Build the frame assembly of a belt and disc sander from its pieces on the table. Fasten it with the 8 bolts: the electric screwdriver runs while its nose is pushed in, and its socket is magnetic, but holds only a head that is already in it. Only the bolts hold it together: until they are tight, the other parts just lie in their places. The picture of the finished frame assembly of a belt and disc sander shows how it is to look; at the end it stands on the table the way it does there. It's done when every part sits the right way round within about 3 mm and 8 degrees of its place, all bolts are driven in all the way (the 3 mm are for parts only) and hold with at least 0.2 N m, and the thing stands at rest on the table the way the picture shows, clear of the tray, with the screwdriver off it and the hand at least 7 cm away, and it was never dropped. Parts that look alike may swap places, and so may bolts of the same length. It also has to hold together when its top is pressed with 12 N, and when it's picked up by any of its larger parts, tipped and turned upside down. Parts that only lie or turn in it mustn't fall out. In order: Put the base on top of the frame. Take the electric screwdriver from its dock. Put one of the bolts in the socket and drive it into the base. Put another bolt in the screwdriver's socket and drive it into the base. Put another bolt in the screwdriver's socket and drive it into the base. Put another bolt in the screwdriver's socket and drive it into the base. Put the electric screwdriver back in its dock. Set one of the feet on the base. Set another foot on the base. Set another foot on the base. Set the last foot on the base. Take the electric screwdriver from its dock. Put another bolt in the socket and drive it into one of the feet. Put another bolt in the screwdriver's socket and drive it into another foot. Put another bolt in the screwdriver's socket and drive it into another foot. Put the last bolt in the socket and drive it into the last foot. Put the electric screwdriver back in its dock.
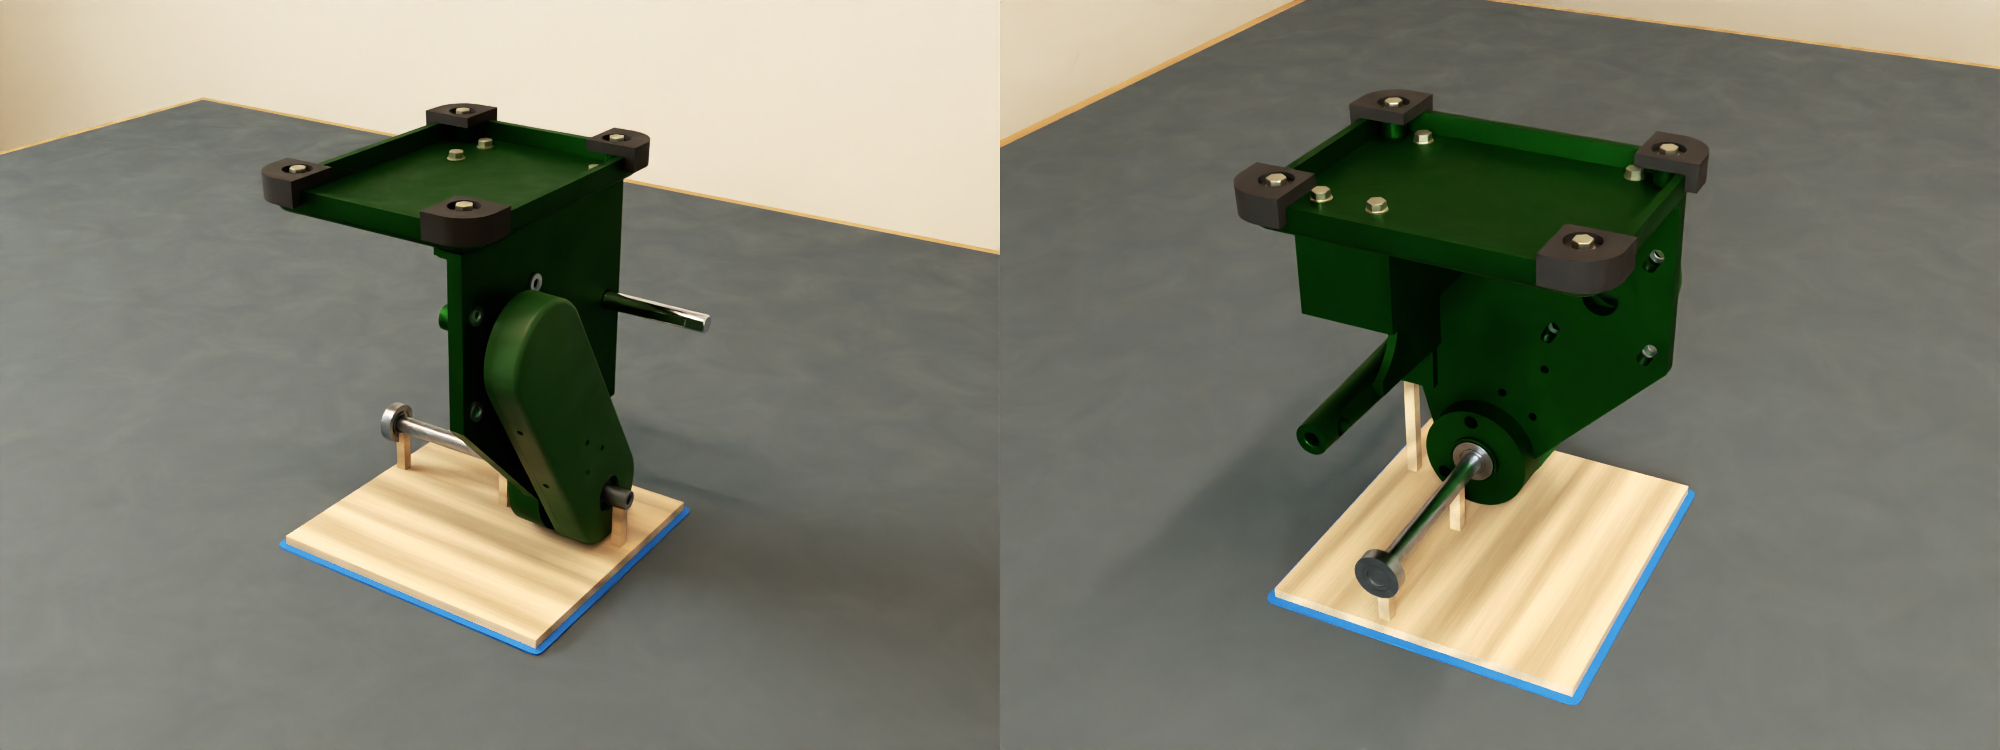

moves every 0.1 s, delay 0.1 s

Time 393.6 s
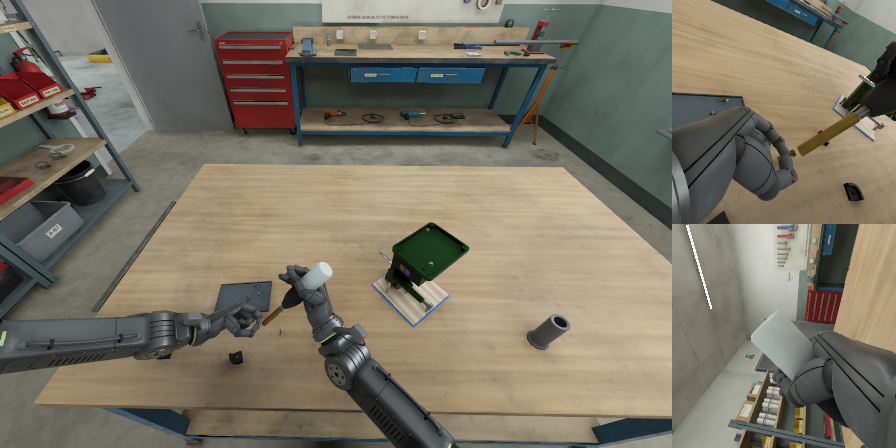C544 R474607327425437517510515598000t514545598i517547605m504535600r489544604l476555593e554631243 L452648320586547481493473404000t515466590i516455591m505462554r491465548l482465544e377569270

L504499497
L504498498
L503498499
L503498499
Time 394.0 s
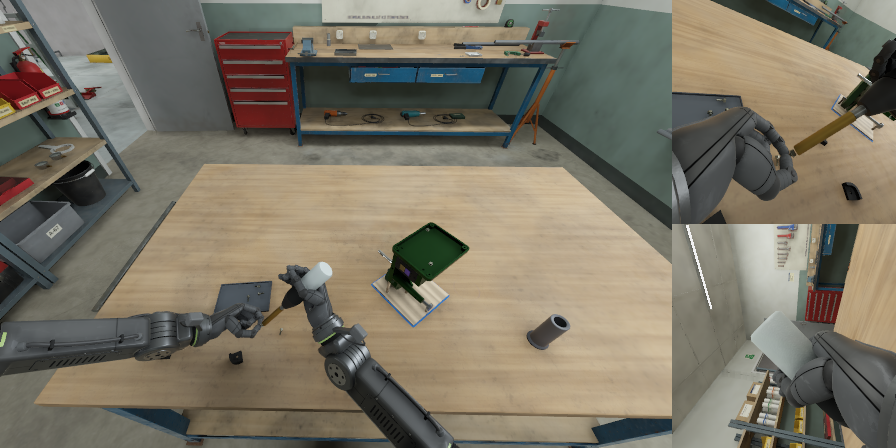C544 R474607327425437517510515598000t514545598i517547605m504535600r489544604l476555593e554631243 L453648319586547481493473404000t515466590i516455591m505462554r491465548l482465544e377569270

L502498499
hold
L501498500
Rl500499500 L501498499
hold
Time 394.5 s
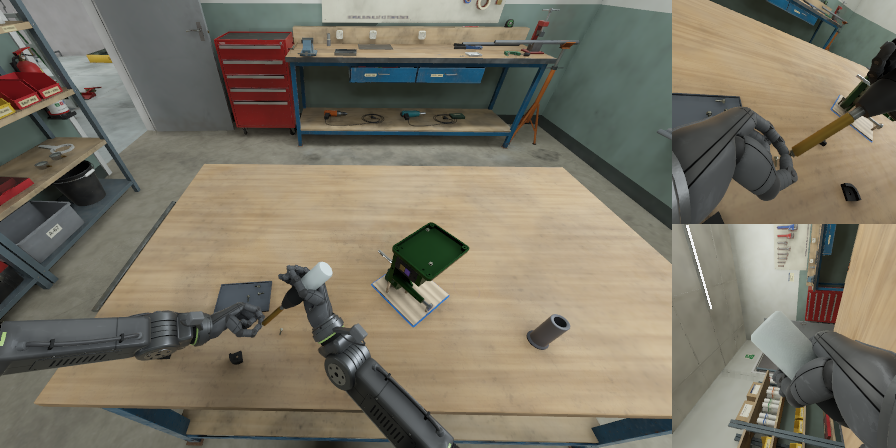C544 R474607327425437517510515598000t514545598i517547605m504535600r489544604l476555593e554631243 L454648319586547481493473404000t515466590i516455591m505462554r491465548l482465544e377569270

L501499498
hold
L502500498
L502500499
Rt508527479l501499500
L502499500
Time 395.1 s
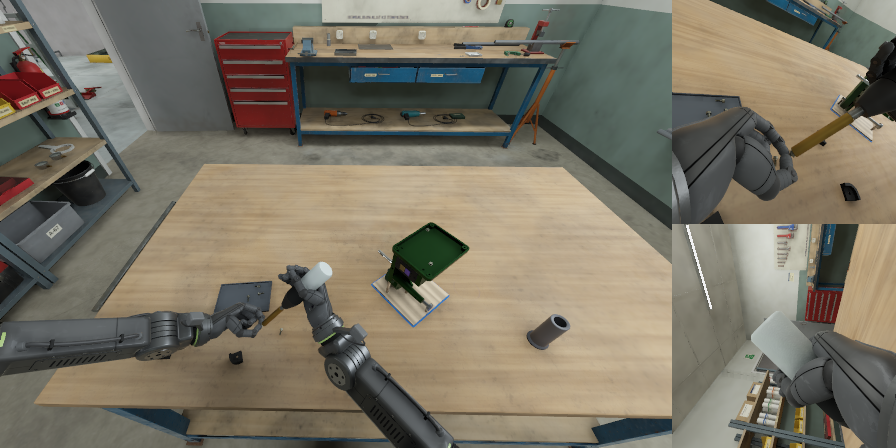C544 R474607327425437517510515598000t514545598i517547605m504535600r489544604l476555593e554631243 L454648319586547481493473404000t515466590i516455591m505462554r491465548l482465544e377569270

L502499501
L501499501
hold
L500499499t501497499
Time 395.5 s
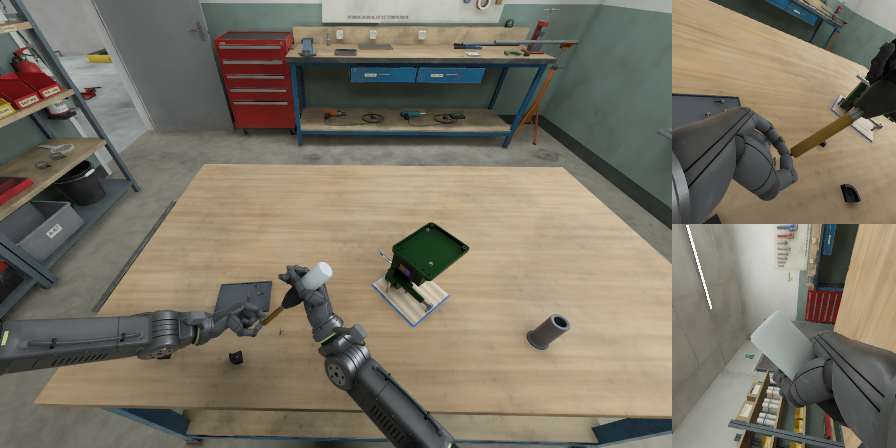C544 R473607327425437517510515598000t514544598i517547605m504535600r489544604l476555593e554631243 L454648320586547481493473404000t516467590i516455591m505462554r491465548l482465544e377569270

hold
L501498498
Lt501496498
L502498499
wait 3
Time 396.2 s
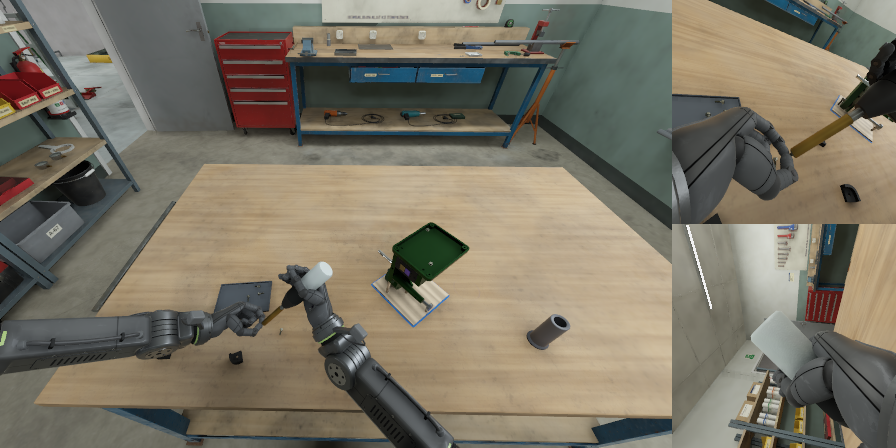C544 R474607327424437517510515598000t515544598i517547605m504535600r489544604l476555593e554631243 L454647320586547481493473404000t516467590i516455591m505462554r491465548l482465544e377569270

hold
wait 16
Lt500496498
L502499498
Lt500498499i500502499
